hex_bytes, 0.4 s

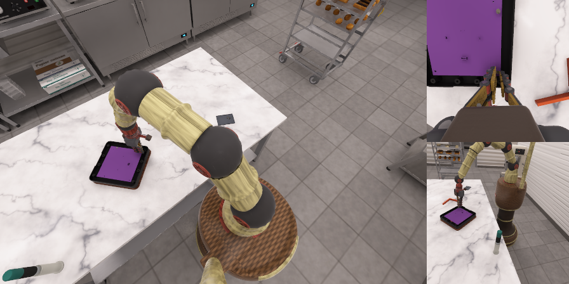R -412 927 462, -13 99 0, 10 1 99, 8. Base. Camera 995, 0 88 48, 100 -1 0

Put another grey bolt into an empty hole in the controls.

7F380A81A800800800F60800800800
